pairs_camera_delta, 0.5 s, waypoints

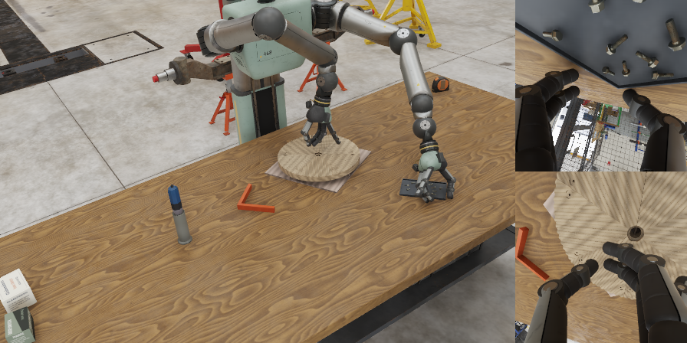R 200 -107 1858, -18 89 41, 88 -5 47, 6, tips 0 -13 145, 23 11 147, 0 11 146, -23 101 131. L 597 78 1658, 15 97 -20, 95 -9 31, 56, tips 0 38 144, 23 -36 147, 0 -36 147, -23 -101 131. Base. Camera 1801, -11 -84 -53

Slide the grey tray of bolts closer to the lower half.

R: position x=+0 y=+0 z=+0 grip=-1 thumb thumb_x=+0 thumb_y=+0 thumb_z=+0 index index_x=+0 index_y=+0 index_z=-1 middle middle_x=+0 middle_y=+0 middle_z=+0 ring ring_x=+0 ring_y=+3 ring_z=-2 | L: position x=-1 y=-11 z=+20 rotation rx=+0.2 ry=+0.0 rz=-0.1 grip=+1 thumb thumb_x=+0 thumb_y=+0 thumb_z=+1 index index_x=+0 index_y=+1 index_z=+0 middle middle_x=+0 middle_y=+0 middle_z=+0 ring ring_x=+0 ring_y=-2 ring_z=-2 | base forward=+0 left=+0 turn_left=+0.0
